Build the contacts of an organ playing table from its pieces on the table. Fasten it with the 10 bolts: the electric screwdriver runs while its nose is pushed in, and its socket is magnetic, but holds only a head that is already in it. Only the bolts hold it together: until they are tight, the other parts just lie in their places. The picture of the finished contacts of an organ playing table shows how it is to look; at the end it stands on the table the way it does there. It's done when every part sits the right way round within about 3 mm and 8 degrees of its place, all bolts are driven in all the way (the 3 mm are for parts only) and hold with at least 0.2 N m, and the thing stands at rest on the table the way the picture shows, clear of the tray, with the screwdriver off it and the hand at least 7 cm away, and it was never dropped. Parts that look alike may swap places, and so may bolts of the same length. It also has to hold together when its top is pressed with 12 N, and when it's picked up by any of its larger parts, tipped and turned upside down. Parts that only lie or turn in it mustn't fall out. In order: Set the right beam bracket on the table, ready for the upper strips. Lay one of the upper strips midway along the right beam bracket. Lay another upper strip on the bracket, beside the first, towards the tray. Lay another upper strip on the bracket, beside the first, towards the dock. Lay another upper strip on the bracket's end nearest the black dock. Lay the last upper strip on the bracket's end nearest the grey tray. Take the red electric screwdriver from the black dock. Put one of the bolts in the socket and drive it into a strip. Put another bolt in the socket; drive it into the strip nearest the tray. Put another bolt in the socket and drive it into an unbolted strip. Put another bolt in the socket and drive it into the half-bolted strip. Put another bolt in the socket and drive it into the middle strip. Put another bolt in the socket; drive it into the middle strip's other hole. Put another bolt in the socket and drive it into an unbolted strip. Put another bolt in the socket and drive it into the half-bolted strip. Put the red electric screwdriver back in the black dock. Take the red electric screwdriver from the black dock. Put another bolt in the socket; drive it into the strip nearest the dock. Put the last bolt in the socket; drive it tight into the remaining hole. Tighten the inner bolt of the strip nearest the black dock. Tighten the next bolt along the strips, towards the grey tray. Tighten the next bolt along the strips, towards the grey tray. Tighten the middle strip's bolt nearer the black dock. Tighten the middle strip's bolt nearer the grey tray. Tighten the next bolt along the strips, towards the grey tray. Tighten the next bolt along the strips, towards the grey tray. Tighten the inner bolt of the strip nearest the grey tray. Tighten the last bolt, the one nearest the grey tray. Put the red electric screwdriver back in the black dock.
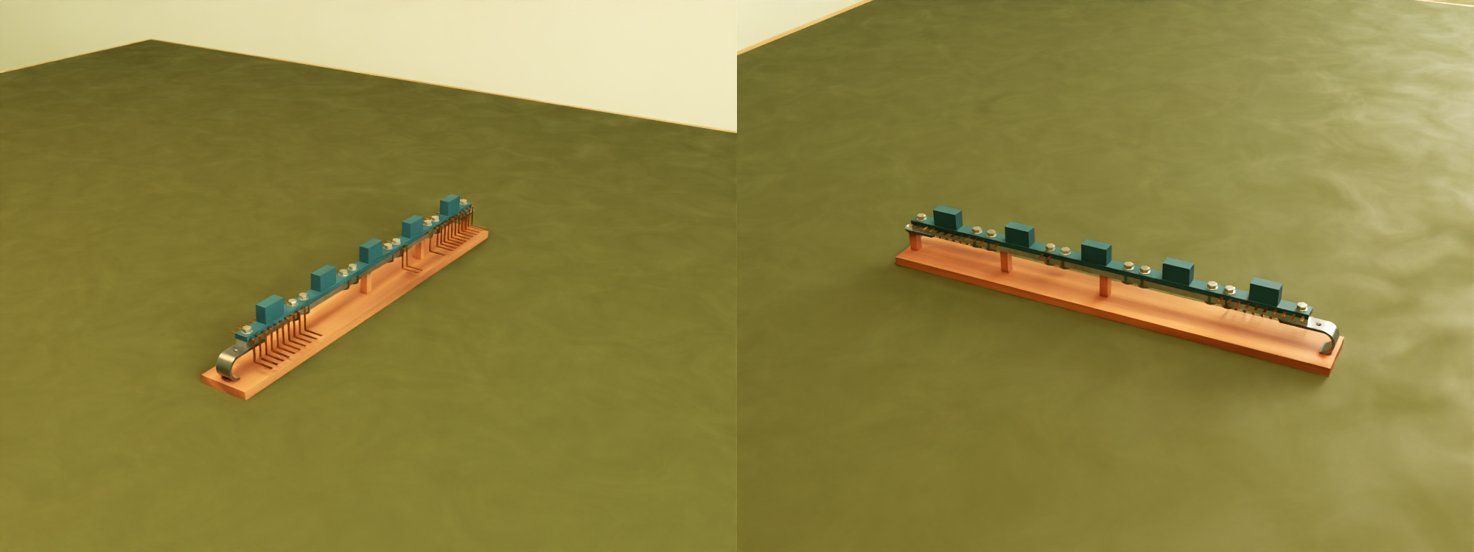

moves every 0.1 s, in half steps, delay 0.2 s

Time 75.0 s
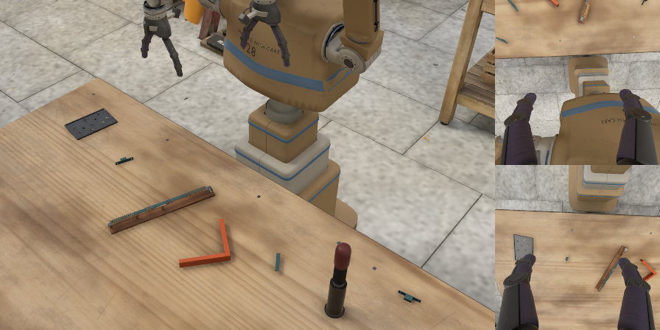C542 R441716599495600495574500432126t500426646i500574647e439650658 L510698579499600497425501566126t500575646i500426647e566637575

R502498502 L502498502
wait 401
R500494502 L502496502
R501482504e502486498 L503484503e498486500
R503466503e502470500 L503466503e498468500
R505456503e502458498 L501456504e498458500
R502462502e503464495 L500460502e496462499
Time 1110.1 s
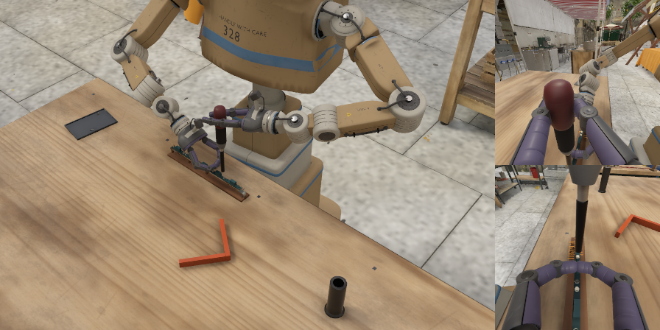C542 R472779557561556444433500426000t500493629i500504630e407736648 L476730562410508543543497590008t500486647i500461657e598714539

R471480529 L502470471t513459464i486556487
R452474545 L505456454t513459464i486556487
R437474560 L505444438t513459464i486556487
R427480571 L507438429t513459464i486556487
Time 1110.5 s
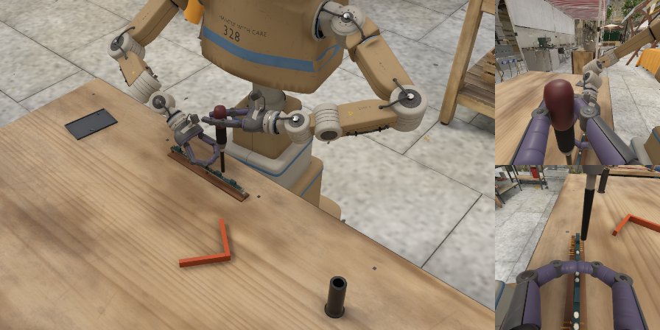C542 R468777560561556444432500426000t500493629i500504630e404735651 L477726557410508543543497590007t500486647i500463657e598712539

R423486572e453470577 L508440423498496498500t513459464i486555488
R424488574 L507452419497492497500t513459464i486555488e492468490
R422488574 L506468415497486497500t513459464i486555488
R420486576 L508482410497478495500t513459464i486556488
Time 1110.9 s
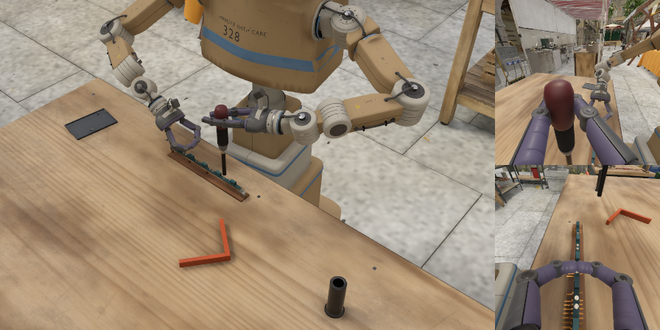C542 R453773574561556444432500426000t500493629i500504630e394731667 L478715541409509541541497591007t500486647i500462657e597707537

R421486578 L511492406497474497500t513459464i486556488
R421486578 L511496406497472497500t513459464i486556488
R424486574 L511496410498472498500t513459464i486556488
R424486574 L510494404498470500500t513459464i486556488
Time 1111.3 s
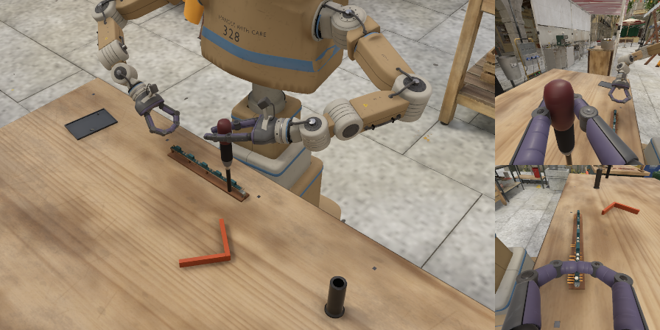C542 R436771590561556444432500426000t500493629i500504630e388722685 L480713521405512527527497596008t500486647i500462657e597703536

R426486573 L511496406498472502500t513459464i486556488
R422486574 L509496410499474504500t513459464i486556488
R424486574 L508496425499476504500t513459464i486556488e487500495
R431486568 L505498448501482504500t513459464i486556488
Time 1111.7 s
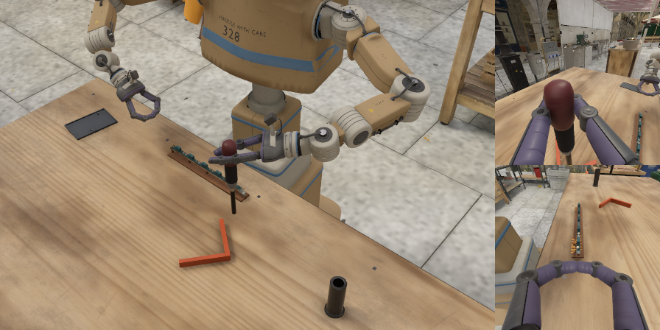C542 R420768605561556444432500426000t500493629i500504630e386713700 L482713500401511508508498600008t500486647i500462657e596703535

R441488560 L504496471t513459464i486556488
R456492544 L502498489500496500500t513459464i486556488
R475494526 L502496500498498500500t513459464i486556488
R490496512 Lt513459464i486556488
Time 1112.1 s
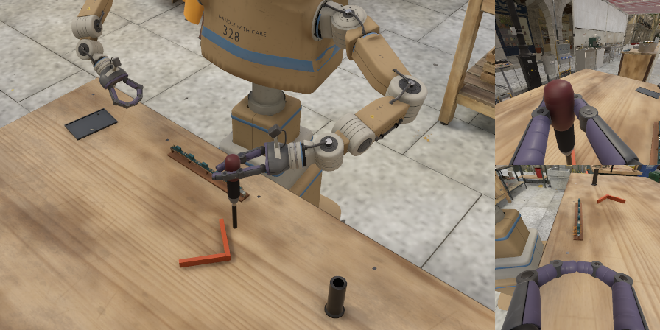C542 R406766618561556444432500426000t500493629i500504630e387704709 L483712489400509498498497600008t500486647i500462657e594703535

Lt513459464i486557488
Lt513459464i486557487
Lt513459464i486557487
Lt513459464i486557487
Lt513459464i486556487
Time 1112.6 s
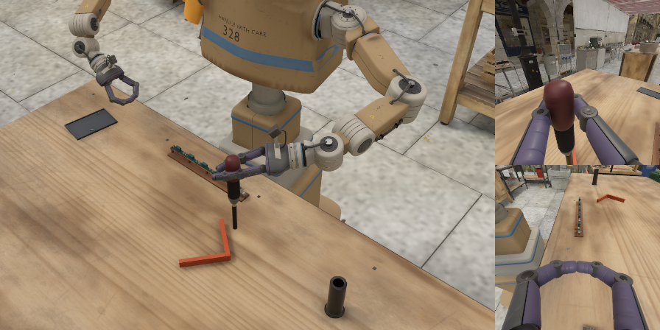C542 R403765621561556444433500426000t500493629i500504630e388703710 L483713489400509498497497600007t500486647i500463657e594703535

Lt513459464i486555488
Lt513459464i486555488
Lt513459464i486555488 B501504501
Lt513459464i486555488 B503514505
L504498499t513459464i486556488 B506528510
Lt513459464i486556488 B508541514
Lt513459464i486556488 B510551517
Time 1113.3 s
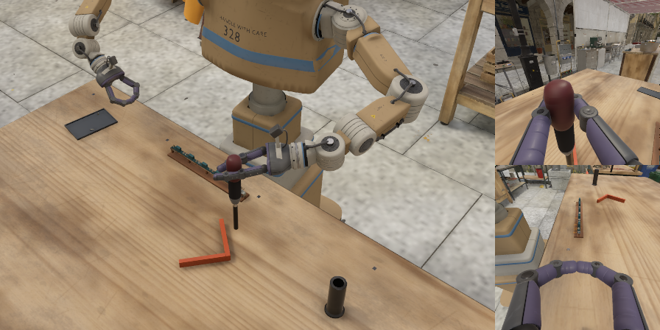C542 R405766619562556445433500426000t500493629i500504630e389703707 L485712488400509497497498600008t500486647i500462657e597703534

Lt513459464i486556488 B511558519
Lt513459464i486556488 B512562520
Lt513459464i486556488 B512561520
R500498502 Lt513459464i486556488 B511557519
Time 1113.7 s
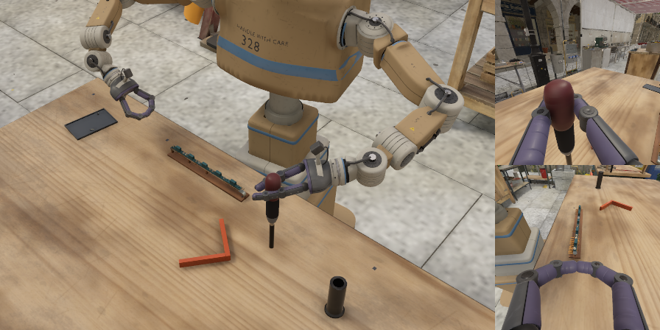C542 R421765598564556448437500423000t500493629i500504630e401703687 L508713471401509492492497600008t500486647i500462657e616703523

Lt513459464i486556488 B509548517
Lt513459464i486556488 B507537513
Lt513459464i486556488 B504524508
Lt513459464i486556488
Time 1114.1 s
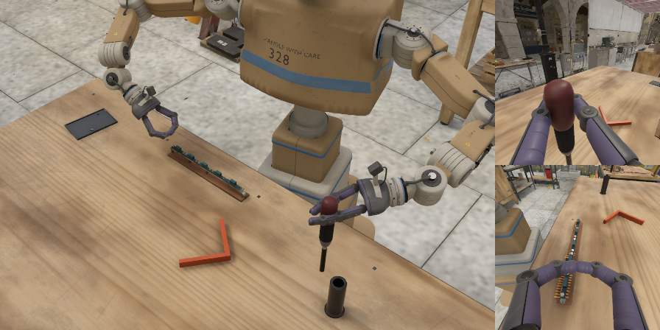C542 R441765576567556451441500419000t500493629i500504630e415703664 L535713454401508487487497599008t500486647i500462657e640703512

Lt513459464i486556488
Lt513459464i486556488
Lt513459464i486556488
Lt513459464i486557487
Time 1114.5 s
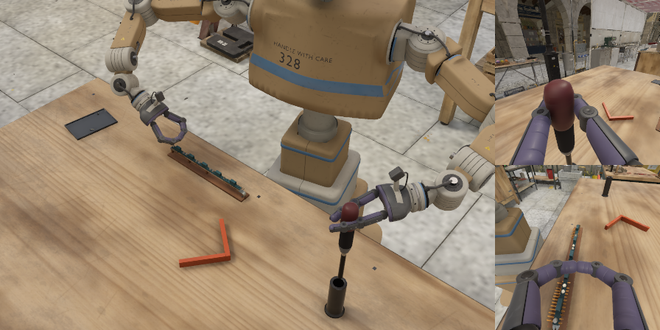C542 R446766572567556452442500418000t500493629i500504630e420703659 L541713451401509486485498599008t500486647i500462657e646703510

Lt513459464i486557487
Lt513459464i486557487
Lt513459464i486556488
Lt513459464i486556488
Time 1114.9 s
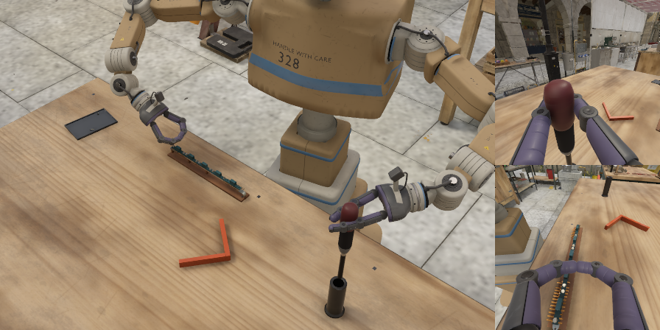C542 R446765571567556452442500418000t500493629i500504630e420703658 L541713450401509486485497599007t500486647i500462657e646703510

Lt513459464i486556488
Lt513459464i486557488
Lt513459464i486557487
Lt513459464i486558487
Lt513459464i486557487
L502498502t513459464i486556487
L502504502t513459464i486556487
L502508502t513459464i486555488
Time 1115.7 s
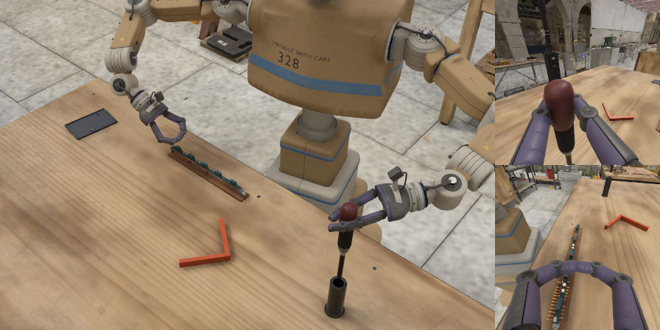C542 R446766572567556452442500418000t500493629i500504630e420703659 L541713451401509486485497599007t500486647i500463657e646703510

L502508502t513459464i486555488
L502504502t513459464i486555488
L502500502500500500500t513459464i486555488
Lt513459464i486556488
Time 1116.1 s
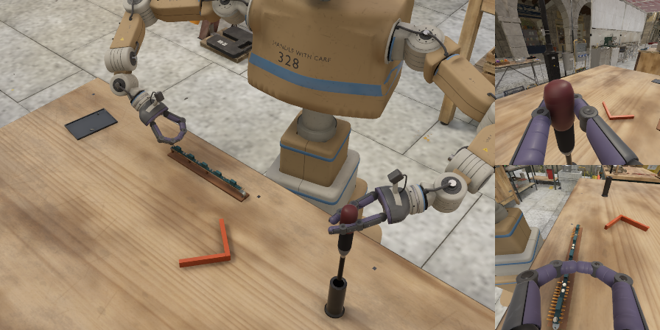C542 R446766572567556452442500418000t500493629i500504630e420703659 L541715450401509486485497599007t500486647i500462657e646704510

Lt513459464i486556488
Lt513459464i486556488
Lt513459464i486556488
Lt513459464i486556488
Lt513459464i486556488
Lt513459464i486556488
Lt513459464i486556488
Lt513459464i486556488
Lt513459464i486556488
Lt513459464i486556488
Lt513459464i486556488
Lt513459464i486557488
L500500502t513459464i486557487
L498504502t513459464i486557487
L498514502t513459464i486557487
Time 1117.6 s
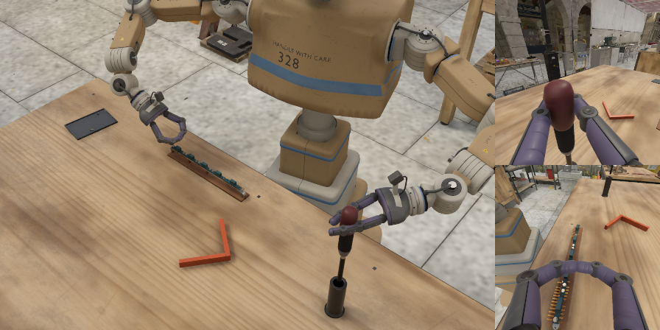C542 R446766572567556452442500418000t500493629i500504630e420703659 L541715450401509486485497599008t500486647i500462657e646704510

L498524502t513459464i486556487
L500538502t513459464i486555488
L501548504t513459464i486555488
L502556502t513459464i486555488
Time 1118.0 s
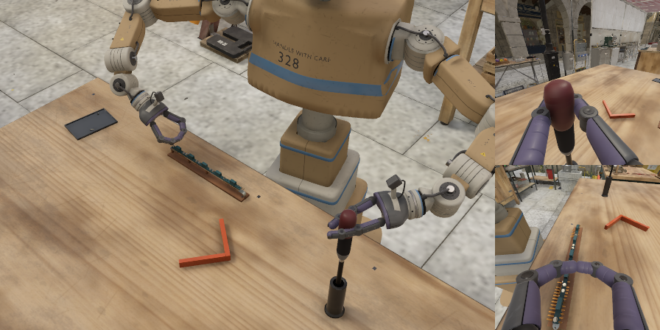C542 R446766572567556452442500418000t500493629i500504630e420703659 L541719450401509486485497599006t500486647i500463657e645706510

L500558502t513459464i486555488
L500556502t513459464i486556488
L501550504t513459464i486556488
L501536504t513459464i486556488
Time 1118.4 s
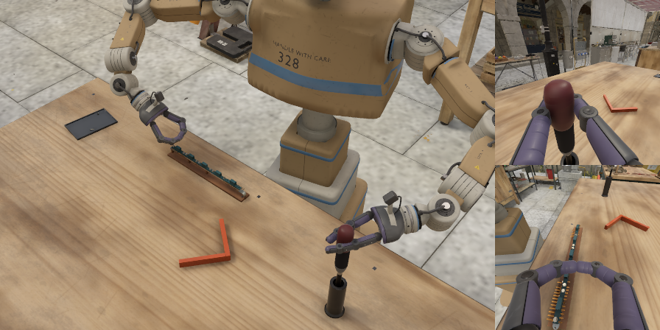C542 R446766572567556452442500418000t500493629i500504630e420703659 L541730450401508486485497599008t500486647i500462657e643711510

L500522502t513459464i486556488
L500508502t513459464i486556488
Lt513459464i486556488
L502496502t513459464i486556488
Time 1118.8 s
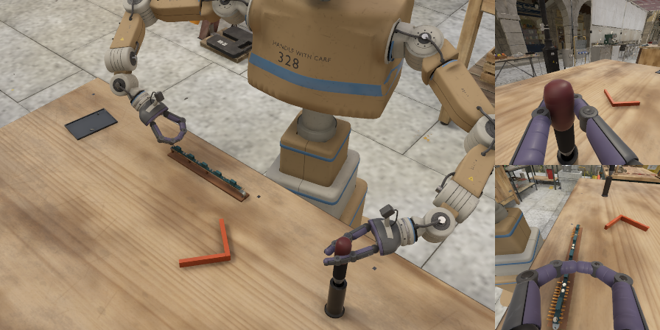C542 R446766572567556452442500418000t500493629i500504630e420703659 L540739450401508486485497599008t500486647i500462657e641715511

Lt513459464i486556488
Lt513459464i486556488
Lt513459464i486556488
Lt513459464i486556488
Lt513459464i486556488
L500498502t513459464i486556488
L500502502t513459464i486556488
L502506502t513459464i486556488
L503508503t513459464i486556488
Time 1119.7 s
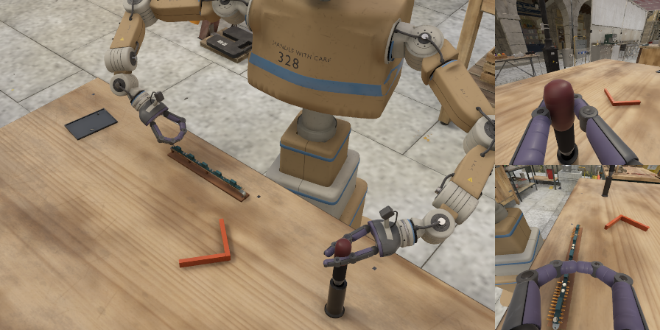C542 R446766572567556452442500418000t500493629i500504630e420703659 L540740450401509486485497599008t500486647i500462657e640716511

L503508503t513459464i486556488
L502506502t513459464i486556488
L502506502t513459464i486556487
L500506502t513459464i486556487
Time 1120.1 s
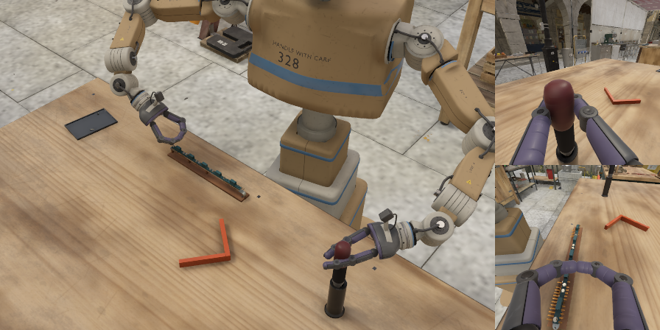C542 R446766572567556452442500418000t500493629i500504630e420703659 L541742450401508486485497599008t500486647i500462657e640717511

L500506502t513459464i486556487
L501508504t513459464i486555488
L502496502t513459464i486554488
L502496502t513459464i486554488
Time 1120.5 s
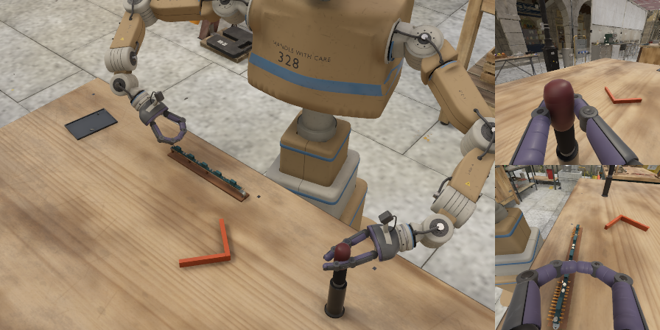C542 R446765572567556452442500418000t500493629i500504630e420703659 L541743450401508486485498599006t500486647i500464657e639718511

Lt513459464i486555488
Lt513459464i486555488
Lt513459464i486555488
Lt513459464i486555488
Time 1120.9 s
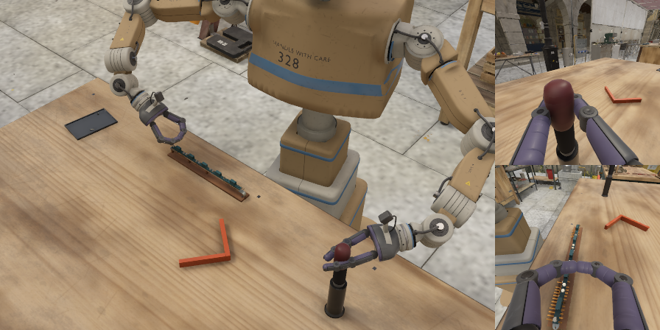C542 R446766572568556452442500418000t500493629i500504630e420703658 L541743450401509486485497599007t500486647i500462657e639717511

Lt513459464i485555488
Lt513459464i485555488
Lt513459464i485554489
Lt500480488i500521500
Lt500501500i500510500
Lt500534509i500489498
Lt500566505i500479494
Lt500577496i500471492
Lt500552491
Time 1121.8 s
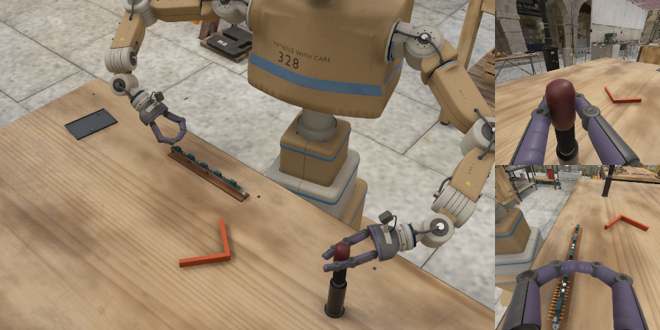C542 R446766572567556452442500418000t500493629i500504630e420703659 L541743450401509486485497599018t500495651i500461657e639717511

Li500483494
Lt500510496i500490496
hold
Lt500505499
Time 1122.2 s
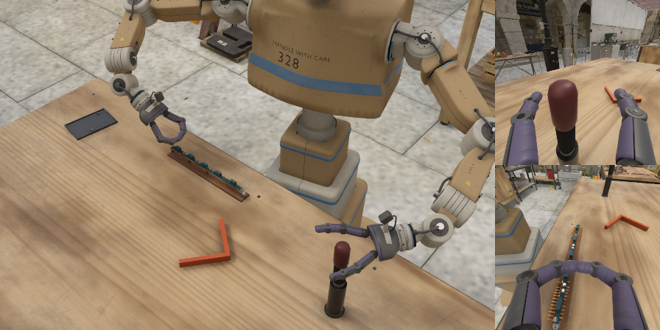C542 R446766572567556452442500418000t500493629i500504630e420703659 L541743450401509486485497599120t500569648i500432649e639717511

Lt500502499
hold
Lt500499500
hold
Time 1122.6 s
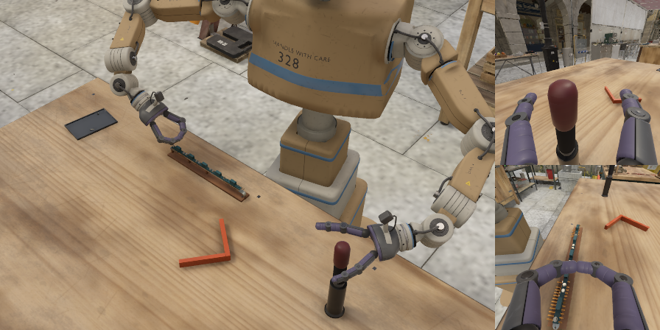C542 R446766572567556452442500418000t500493629i500504630e420703659 L541743450401509486485497599126t500576646i500426647e639717511

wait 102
L505498503
L507500505498500498500
L512500508
L518502508495500497500
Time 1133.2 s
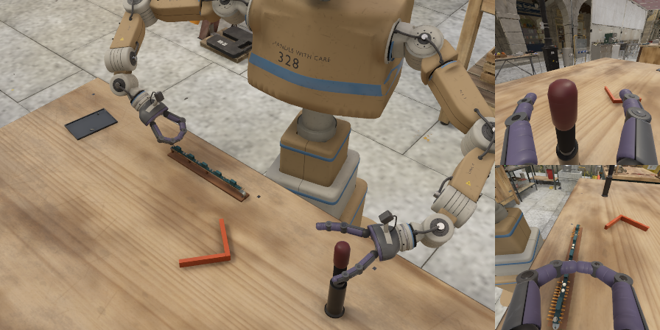C542 R446766572567556452442500418000t500493629i500504630e420703659 L541743450401509486485497599126t500575646i500426647e640717511

L516502509495500497500
L512500508497500497500
hold
hold
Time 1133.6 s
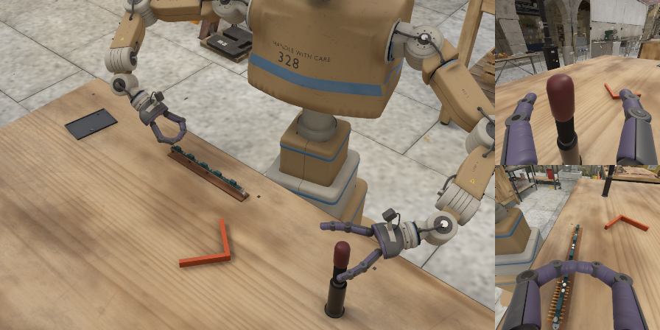C542 R446766572567556452442500418000t500493629i500504630e420703659 L544744452402510485485501599126t500575646i500426647e642717512

L500498502
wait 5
Lt500491504i500505502
Lt500465510i500516506
Lt500433507i500546510
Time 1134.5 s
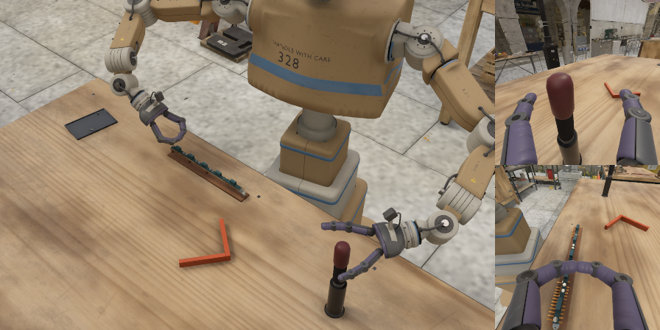C542 R446766572567556452442500418000t500493629i500504630e420703659 L544744452402511485485501599126t500575646i500426647e643716512

Lt500412490i500559506
Lt500419473i500544503
hold
Lt500459475i500529499
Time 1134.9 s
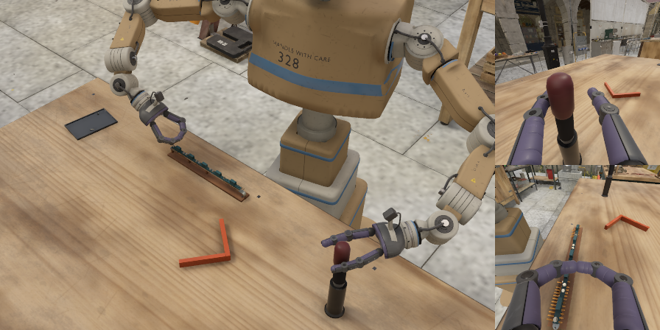C542 R446766572567556452442500418000t500493629i500504630e420703659 L544744452402511485485501599032t500509655i500461657e643716512

Lt500459473i500539499
Lt500460472i500547498
Lt500458468i500552499
Li500561496
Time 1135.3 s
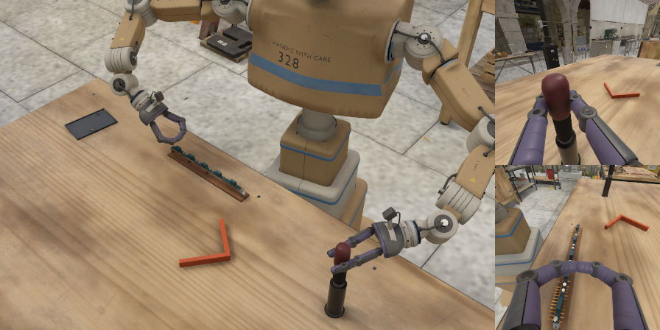C542 R446766572567556452442500418000t500493629i500504630e420703659 L544744452402511485485500599027t500489649i500446655e643717512

Lt500455462i500563496
Lt500455463i500570493
L505494497t500453460i500572492
L505488497t500454461i500576489
L504474499t500451458i500573489
